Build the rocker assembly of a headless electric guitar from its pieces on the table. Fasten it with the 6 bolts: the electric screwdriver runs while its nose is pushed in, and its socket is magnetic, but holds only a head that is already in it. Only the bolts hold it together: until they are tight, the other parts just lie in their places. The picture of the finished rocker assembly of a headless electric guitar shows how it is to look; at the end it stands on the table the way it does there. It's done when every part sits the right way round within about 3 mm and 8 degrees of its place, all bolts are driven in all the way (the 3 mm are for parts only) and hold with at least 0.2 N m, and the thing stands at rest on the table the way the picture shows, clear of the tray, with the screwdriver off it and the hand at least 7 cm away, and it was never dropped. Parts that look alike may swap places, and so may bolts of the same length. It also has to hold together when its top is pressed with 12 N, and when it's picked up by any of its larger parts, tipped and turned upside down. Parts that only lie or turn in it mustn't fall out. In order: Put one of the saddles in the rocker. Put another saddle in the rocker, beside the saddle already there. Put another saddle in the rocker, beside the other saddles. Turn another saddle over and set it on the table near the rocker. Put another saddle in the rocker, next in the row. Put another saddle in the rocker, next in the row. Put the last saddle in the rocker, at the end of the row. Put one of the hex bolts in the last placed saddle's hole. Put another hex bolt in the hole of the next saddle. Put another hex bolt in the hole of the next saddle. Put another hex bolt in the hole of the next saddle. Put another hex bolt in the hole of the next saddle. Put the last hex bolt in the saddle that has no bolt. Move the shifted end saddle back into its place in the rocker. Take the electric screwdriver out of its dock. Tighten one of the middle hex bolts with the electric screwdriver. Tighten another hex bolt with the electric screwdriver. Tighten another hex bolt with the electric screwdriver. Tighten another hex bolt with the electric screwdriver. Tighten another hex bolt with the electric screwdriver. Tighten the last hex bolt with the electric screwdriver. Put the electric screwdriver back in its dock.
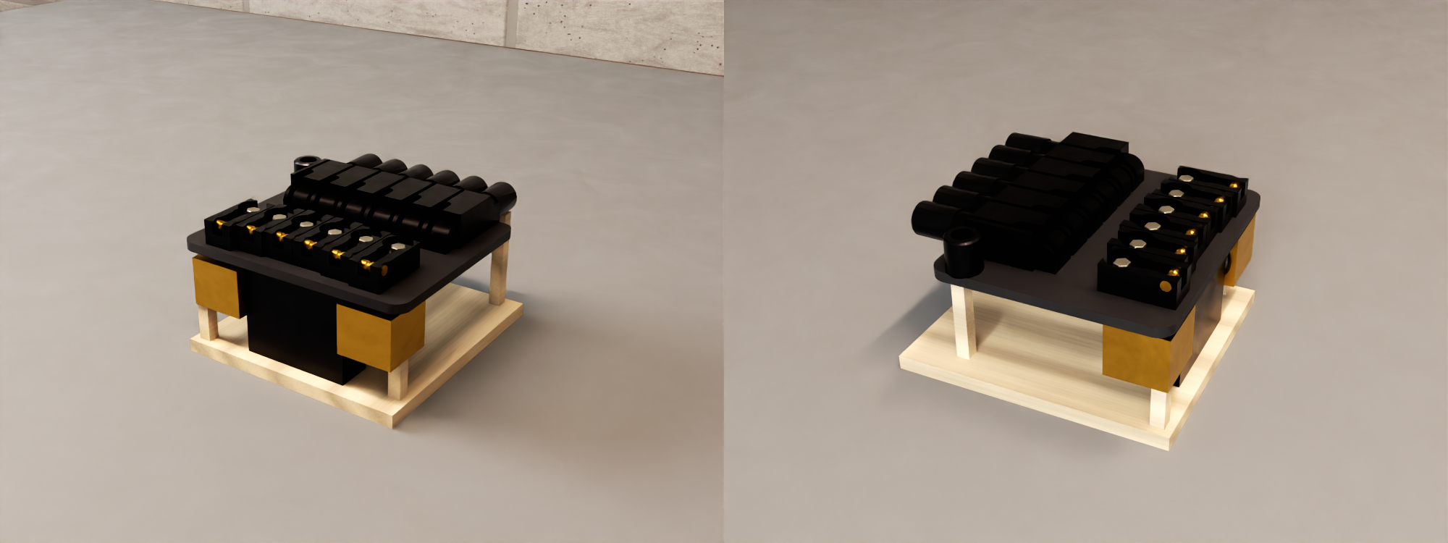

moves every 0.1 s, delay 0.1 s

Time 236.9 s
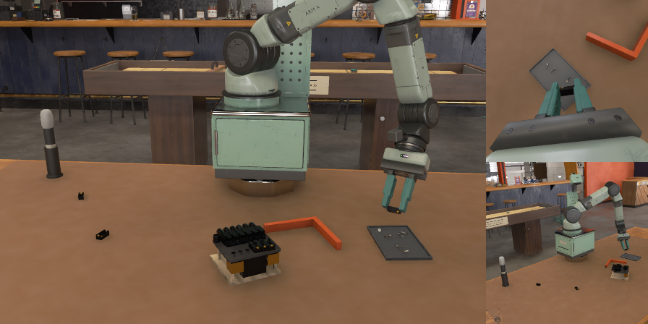C518 R580609489460579453423500564028e570489521

R465499462490532513500
R464499461492532514500
R465499460493531514500
R465501459495528513500
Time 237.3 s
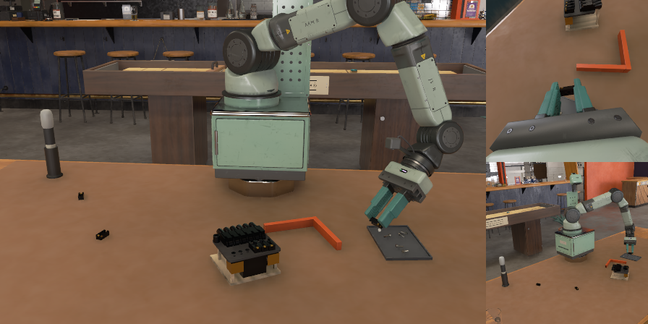C518 R567608475432565466454500589028e570499514

R466503459497524512500
R467506460498519509500
R468510462499514507500
R472514467499509505500
